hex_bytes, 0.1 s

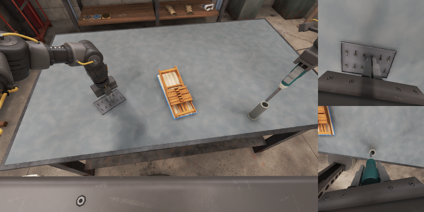R 463 384 357, 0 100 0, 87 0 50, 35. L -265 654 460, 0 100 0, 78 0 62, 2. Base. Head 0 58. Camera 669, 0 85 53, 100 0 0

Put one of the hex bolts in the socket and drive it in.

8A17137FD800800800FFF800800800800800800FFF800800800800800
